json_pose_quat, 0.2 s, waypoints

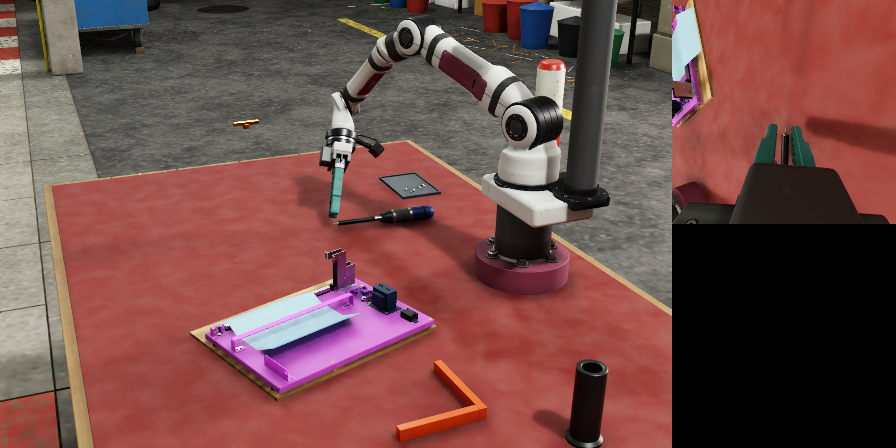R 244 -337 799, 32 55 -77, -11 -78 -61, 16. Camera 795 1218 1456, -31 -87 -38, -94 34 -2
{"arm": {"position": [0.244, -0.337, 0.799], "rotation": [0.311, -0.935, 0.106, -0.137], "gripper": 0.016}}

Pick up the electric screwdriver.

{"arm": {"position": [0.235, -0.339, 0.815], "rotation": [0.325, -0.922, 0.159, -0.136], "gripper": 0.020}}
